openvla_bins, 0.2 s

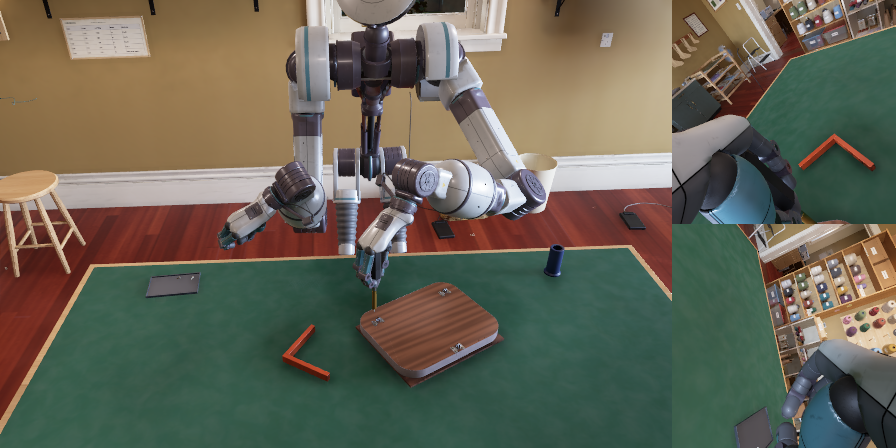R -276 53 1527, -44 51 74, -74 26 -62, 0, tips 24 44 133, 27 73 136, 9 55 93. L 94 121 1357, 1 86 51, 65 -39 65, 22, tips 23 -38 153, 35 -81 154, 9 -81 154. Base. Camera 1795, -3 -85 -53

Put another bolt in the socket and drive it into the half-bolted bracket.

108 135 147 114 174 141 1 128 128 128 128 128 128 128 128 128 130 140 136 129 121 126 16 128 128 128 128 128 128 128 128 128 128 128 128
